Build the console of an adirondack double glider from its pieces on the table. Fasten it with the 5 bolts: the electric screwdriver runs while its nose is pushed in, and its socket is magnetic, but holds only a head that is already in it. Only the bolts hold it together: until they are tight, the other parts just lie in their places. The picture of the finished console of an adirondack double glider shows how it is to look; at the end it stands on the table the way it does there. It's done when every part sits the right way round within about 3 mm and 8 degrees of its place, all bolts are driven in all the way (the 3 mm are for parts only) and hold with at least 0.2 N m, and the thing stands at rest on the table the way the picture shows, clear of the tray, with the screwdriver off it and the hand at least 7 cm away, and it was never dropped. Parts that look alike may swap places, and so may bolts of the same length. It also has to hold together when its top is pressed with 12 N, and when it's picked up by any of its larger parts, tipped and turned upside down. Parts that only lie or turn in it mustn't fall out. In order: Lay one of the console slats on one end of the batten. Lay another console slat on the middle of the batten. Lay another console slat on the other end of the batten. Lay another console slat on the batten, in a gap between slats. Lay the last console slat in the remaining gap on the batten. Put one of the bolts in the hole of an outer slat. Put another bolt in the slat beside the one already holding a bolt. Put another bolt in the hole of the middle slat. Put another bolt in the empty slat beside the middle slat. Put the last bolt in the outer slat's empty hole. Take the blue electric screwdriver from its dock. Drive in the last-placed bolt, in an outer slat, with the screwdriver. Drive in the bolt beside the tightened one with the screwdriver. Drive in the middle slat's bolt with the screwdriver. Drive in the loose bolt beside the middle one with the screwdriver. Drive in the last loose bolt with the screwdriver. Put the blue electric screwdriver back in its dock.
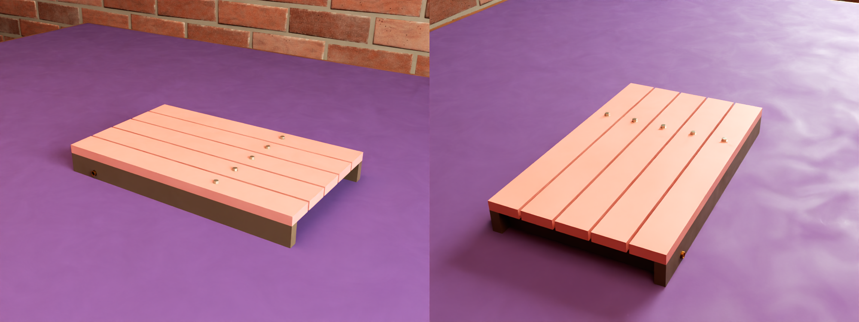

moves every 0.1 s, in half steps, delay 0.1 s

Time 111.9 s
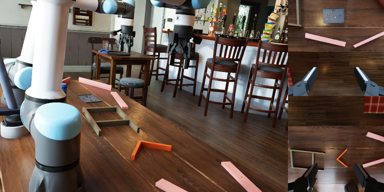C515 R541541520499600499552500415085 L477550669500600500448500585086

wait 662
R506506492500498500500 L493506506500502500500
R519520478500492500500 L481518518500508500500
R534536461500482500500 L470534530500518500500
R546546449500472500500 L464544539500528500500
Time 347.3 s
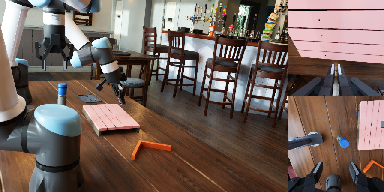C515 R422552503501600500593499537064 L487596556540591509459509591006

R495502497 L520528467512504497500
L511532481
L506526492501502498500
L503518497
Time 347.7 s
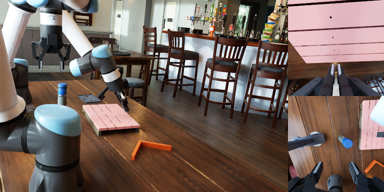C515 R420552502501600500593499537064 L491601549542589517463500593006

hold
L500504500
hold
hold
hold
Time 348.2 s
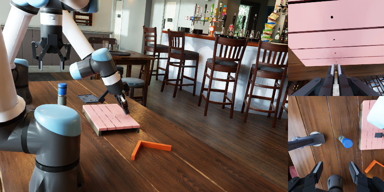C515 R420552502500600500593500537064 L492603548543589517464500593006

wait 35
L497502501
L497506501
L500508500
L500510500
L500508500
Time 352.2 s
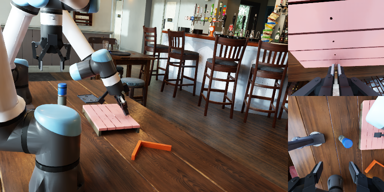C515 R420552502500600500593500537064 L492605548543589517464500593006

L500508500
L499506502
hold
hold
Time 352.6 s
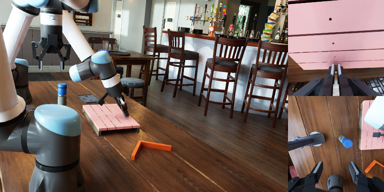C515 R420552502500600500593500537064 L491606548543589517464500593006

L500500500
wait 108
L500500500500500500515
L500500500500500500508
hold
hold
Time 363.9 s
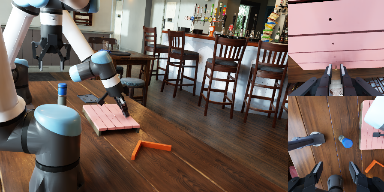C515 R420552502500600500593500537064 L491606548543589517464500593019

hold
L498486504
L498466510
L490458522505504503500
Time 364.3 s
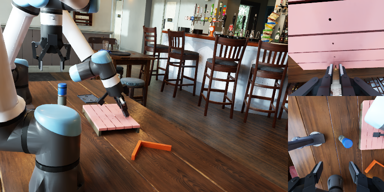C515 R420552502500600500593500537064 L491605549543589517464500593014

L481468535513510510500
L474480543517514515500
L470488546522516519518
L470494546523518522500
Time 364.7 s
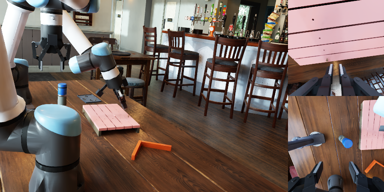C515 R420552502500600500593500537064 L488598555539590521470490595014

L472494546522518524500
L470496550521518525500
L470496550521518525500
L470498550521520525500
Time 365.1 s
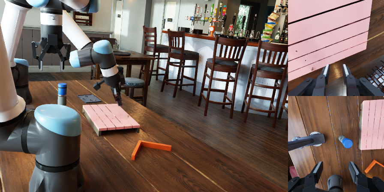C515 R420552502500600500593500537064 L481597566528591531487471595032

L470500550519518526500
L470502550518518528500
L471504548518518528500
L469504547518518528500
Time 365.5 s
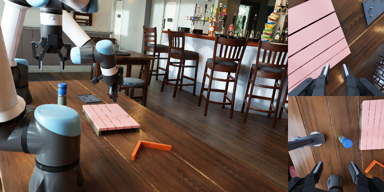C515 R420552502500600500593500537064 L475597577516590541508458590032

L468506549515518529500
L469506547515518529500
L469504547515516529500
L470504550514516531500
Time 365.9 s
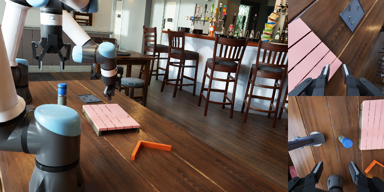C515 R420552502500600500593500537064 L468598587504587550529451582032

L471504548512516532500
L471504548510516531500
L471504548509516533500
L469504547509516533500
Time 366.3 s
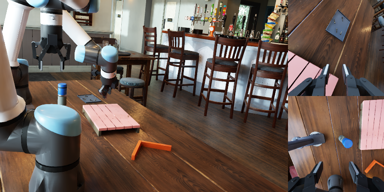C515 R420552502500600500593500537064 L462599598491581558550454573032

L469504547509514533500
L470506546509514533500
L470508546506514534500
L470508546505512533500
